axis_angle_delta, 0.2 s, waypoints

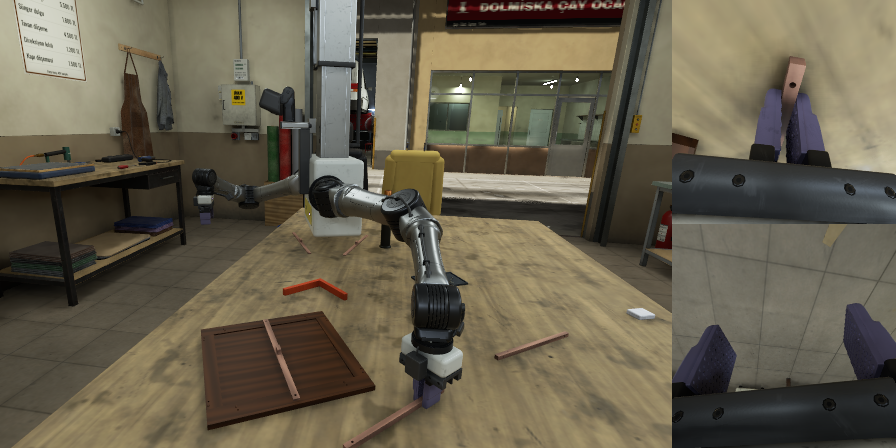R 491 -197 841, 0 0 -100, 0 100 0, 94. L -18 899 772, 0 0 -100, -46 89 0, 9. Base. Camera 261 1446 1235, -19 -95 -25, -98 19 2

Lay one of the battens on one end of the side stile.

right position: 0.0 0.0 0.0
left position: 0.0 -0.1 -0.1; rotation: 0.24 -0.95 0.19 0.1; gripper: 0.8
base: 0.0 0.0 0.0
